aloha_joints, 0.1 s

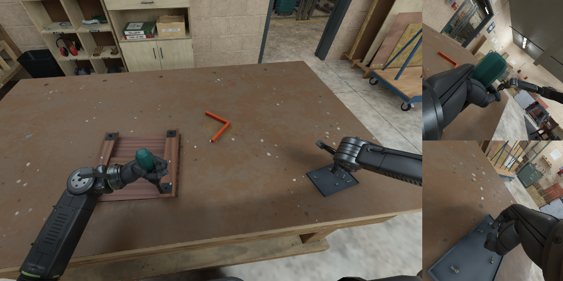R joints 58 79 -89 103 36 -69 109, 436 -493 24, 0 0 -100, 43 -90 0, 4, tips 15 27 91, 15 52 92, 5 36 62, -8 34 55, -18 32 50. L joints 5 29 -13 107 117 -63 10, 393 69 187, -50 -87 1, -86 50 -8, 0, tips 14 -39 97, 19 -19 92, 6 -34 63, -8 -32 62, -19 -31 60. Torso joints 691. Base. Camera 128 -11 599, 65 -8 -75, -12 -99 0
[0.079, 0.506, -0.222, 1.870, 2.044, -1.107, 0.175, 0.00, 0.014, -0.039, 0.097, 0.019, -0.019, 0.092, 0.006, -0.034, 0.063, -0.008, -0.032, 0.062, -0.019, -0.031, 0.060, 1.012, 1.374, -1.556, 1.805, 0.626, -1.211, 1.910, 0.05, 0.015, 0.027, 0.091, 0.015, 0.052, 0.092, 0.005, 0.036, 0.062, -0.008, 0.034, 0.055, -0.018, 0.032, 0.050, 0.691, 0.000, 0.000, 0.000]

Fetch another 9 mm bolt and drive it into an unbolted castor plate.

[0.073, 0.499, -0.222, 1.856, 2.054, -1.112, 0.170, 0.00, 0.020, -0.054, 0.091, 0.022, -0.003, 0.075, 0.006, -0.034, 0.059, -0.009, -0.034, 0.055, -0.018, -0.033, 0.050, 1.012, 1.327, -1.548, 1.767, 0.646, -1.268, 1.967, 0.05, 0.015, 0.027, 0.090, 0.015, 0.052, 0.092, 0.005, 0.036, 0.062, -0.008, 0.034, 0.055, -0.017, 0.032, 0.050, 0.691, 0.000, 0.000, 0.000]
